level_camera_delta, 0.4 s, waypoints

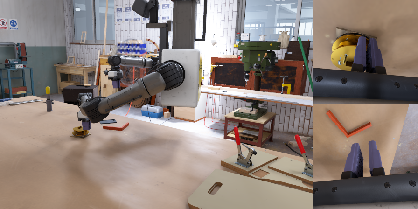R -270 293 1849, 7 100 -4, 53 0 85, 14. L -409 496 1552, -1 100 0, -24 0 -97, 5. Base. Camera 557, 0 22 98, 100 -1 0

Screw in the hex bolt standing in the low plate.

R500500500 L493500490499602500501 B500500500
